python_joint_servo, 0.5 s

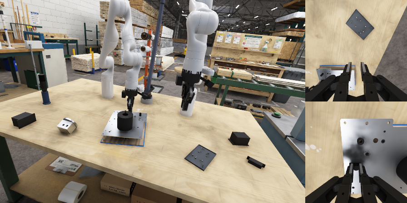R joints 51 34 1 109 -1 37 57, 331 -1 74, 0 0 -100, 96 28 0, 12. L joints 17 21 23 91 -9 69 -99, 500 318 256, 0 0 -100, 96 27 0, 23. Camera 1110 328 501, -89 -22 -39, -28 95 10
right.servo_j([0.887, 0.597, 0.016, 1.897, -0.019, 0.647, 0.991])
right.gripper.move(0.012)
left.servo_j([0.303, 0.369, 0.393, 1.597, -0.150, 1.209, -1.721])
left.gripper.move(0.023)

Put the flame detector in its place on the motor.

right.servo_j([0.888, 0.601, 0.016, 1.899, -0.019, 0.642, 0.991])
right.gripper.move(0.022)
